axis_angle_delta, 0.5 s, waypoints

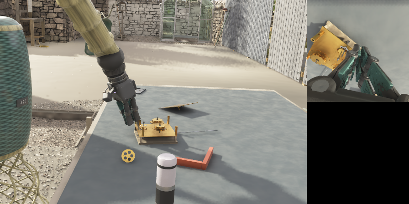R 573 89 64, 25 27 -93, -79 61 -4, 4. Camera 924 -986 428, -24 94 -26, 96 26 5

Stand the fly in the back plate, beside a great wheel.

position: -0.1 0.0 -0.2; rotation: 0.51 -0.41 0.76 1.3; gripper: 0.1
